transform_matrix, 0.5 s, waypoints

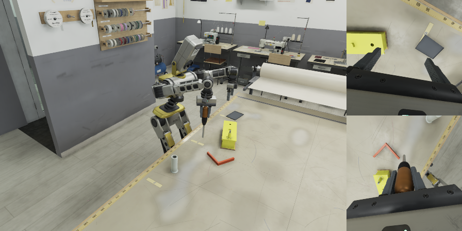R 512 -252 333, 0 0 -100, -72 -70 0, 33. L 351 271 248, 1 0 -100, -34 94 0, 108. Base. Camera 1244 -1223 982, -63 61 -48, 69 72 1
right matrix: 0.695 -0.719 -0.005 0.512 -0.719 -0.695 0.001 -0.252 -0.004 0.003 -1.000 0.333; gripper: 0.033
left matrix: -0.941 -0.338 0.006 0.351 -0.338 0.941 -0.001 0.271 -0.006 -0.003 -1.000 0.248; gripper: 0.108
base: 0.000 0.000 0.000

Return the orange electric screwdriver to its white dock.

right matrix: 0.293 -0.956 -0.002 0.480 -0.956 -0.293 0.001 -0.446 -0.002 0.002 -1.000 0.303; gripper: 0.000
left matrix: -0.941 -0.338 0.006 0.351 -0.338 0.941 0.000 0.271 -0.006 -0.002 -1.000 0.248
